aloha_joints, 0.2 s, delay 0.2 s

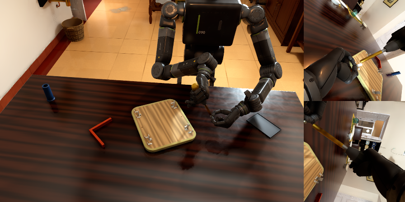R joints 41 7 -45 107 -26 -92 -14, 550 -106 235, 48 -71 -51, 85 51 9, 0, tips 15 55 118, 24 47 125, 5 38 119, -10 39 73, -22 37 70. L joints 28 28 -39 86 93 -37 30, 498 12 104, -19 -95 -23, -97 14 20, 0, tips 18 -39 106, 19 -51 108, 7 -44 67, -10 -42 60, -22 -40 54. Torso joints 304. Base. Camera 1299 -185 943, -73 -8 -68, -11 99 -1
[0.496, 0.481, -0.681, 1.498, 1.630, -0.639, 0.529, 0.00, 0.018, -0.039, 0.106, 0.019, -0.051, 0.108, 0.007, -0.044, 0.067, -0.010, -0.042, 0.060, -0.022, -0.040, 0.054, 0.709, 0.115, -0.791, 1.861, -0.460, -1.611, -0.236, 0.00, 0.015, 0.055, 0.118, 0.024, 0.047, 0.125, 0.005, 0.038, 0.119, -0.010, 0.039, 0.073, -0.022, 0.037, 0.070, 0.304, 0.000, 0.000, 0.000]

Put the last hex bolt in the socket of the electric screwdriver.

[0.502, 0.479, -0.682, 1.494, 1.629, -0.641, 0.533, 0.00, 0.019, -0.043, 0.103, 0.020, -0.049, 0.107, 0.007, -0.044, 0.067, -0.010, -0.042, 0.060, -0.021, -0.040, 0.054, 0.710, 0.112, -0.787, 1.862, -0.456, -1.614, -0.237, 0.00, 0.013, 0.064, 0.113, 0.021, 0.039, 0.120, 0.005, 0.038, 0.118, -0.010, 0.040, 0.066, -0.021, 0.039, 0.060, 0.304, 0.000, 0.000, 0.000]
